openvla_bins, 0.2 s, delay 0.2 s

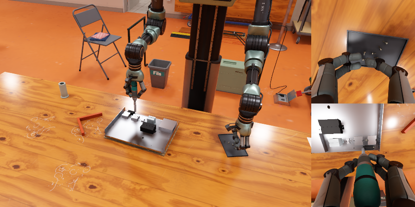R -103 -45 1265, -4 82 58, -93 -24 28, 19, tips 0 -18 145, 12 19 146, -12 16 146. L 374 190 1138, -2 82 57, -17 -57 80, 7, tips 0 13 129, 12 -11 130, -12 -11 131. Base. Camera 827, 2 -82 -57

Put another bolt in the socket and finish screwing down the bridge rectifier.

128 129 128 128 128 128 8 128 128 128 128 128 128 128 128 128 128 128 128 128 128 128 14 128 128 128 128 128 128 128 128 128 128 128 128
